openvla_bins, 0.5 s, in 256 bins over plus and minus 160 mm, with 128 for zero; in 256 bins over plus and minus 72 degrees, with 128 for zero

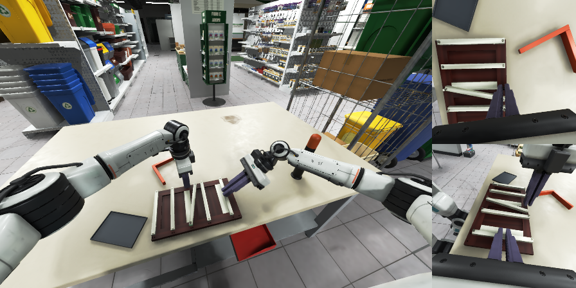R 40 189 575, -72 64 26, -25 -60 76, 8. L -124 166 608, 0 79 61, -36 -57 74, 6. Base. Head -16 38. Camera 540, 0 -79 -61

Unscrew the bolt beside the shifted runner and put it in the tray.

128 128 128 128 128 128 18 128 128 128 128 128 128 0 128 128 128 128 128
